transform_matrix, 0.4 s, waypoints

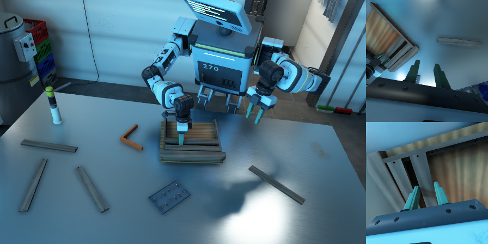R 582 -40 42, 3 2 -100, -92 -38 -4, 36. L 562 259 267, 12 -7 -99, 50 87 0, 36. Base. Camera 1514 260 937, -74 -24 -63, -36 93 7
right matrix: 0.385 -0.922 0.032 0.582 -0.923 -0.384 0.025 -0.040 -0.010 -0.039 -0.999 0.042; gripper: 0.036
left matrix: -0.858 0.499 0.125 0.562 0.493 0.867 -0.072 0.259 -0.144 0.000 -0.990 0.267; gripper: 0.036
base: 0.000 0.000 0.000

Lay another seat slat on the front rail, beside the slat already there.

right matrix: 0.392 -0.899 0.195 0.560 -0.920 -0.381 0.091 0.011 -0.008 -0.215 -0.977 0.048
left matrix: -0.858 0.498 0.125 0.562 0.493 0.867 -0.072 0.259 -0.144 0.000 -0.990 0.267
